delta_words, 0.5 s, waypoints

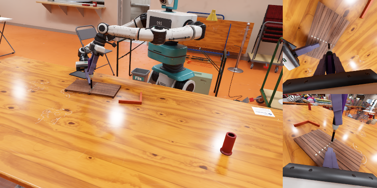R -293 538 1213, 35 53 -77, -91 -1 -42, 0. L -274 433 1144, -31 94 -15, 43 0 -90, 27. Base. Camera 570, 3 44 90, 100 -7 0

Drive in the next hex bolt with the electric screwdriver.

R right 1 down 3 away 1 tipaway 0 open 1 L down 6 away 1 close 27 B500500500
